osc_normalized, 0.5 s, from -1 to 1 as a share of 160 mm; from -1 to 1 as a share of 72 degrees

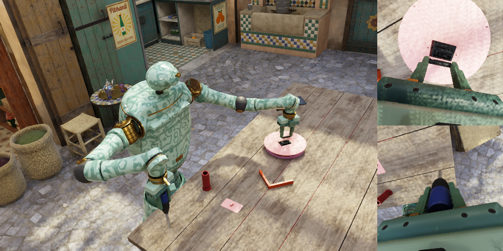R 446 -396 283, 0 0 -100, 1 -100 0, 37. L 543 489 97, -4 -6 -100, 59 80 -7, 48. Base. Camera 1146 -946 1173, -58 62 -54, 77 63 -11

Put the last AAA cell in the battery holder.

[0.000, 0.000, 0.000, 0.000, 0.000, 0.000, 0.63, 0.013, 0.004, -0.142, 0.000, 0.001, -0.007, 0.31, 0.000, 0.000, 0.000]
